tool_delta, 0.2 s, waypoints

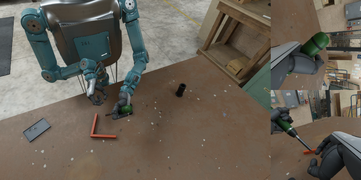R -141 638 409, 69 61 -38, -43 -8 -90, 6, tips 18 32 107, 18 62 108, 6 44 74. L -93 521 269, -72 -29 -63, -35 -63 69, 0, tips 35 -64 103, 20 -38 68, 5 -38 66. Base. Camera 744, 2 79 61, 100 -3 0

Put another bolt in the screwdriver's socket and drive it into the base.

R503458507512504498499t500500500i499499500m500500500 L495518477502491516500t499498499i501491491m500491491 B500500500
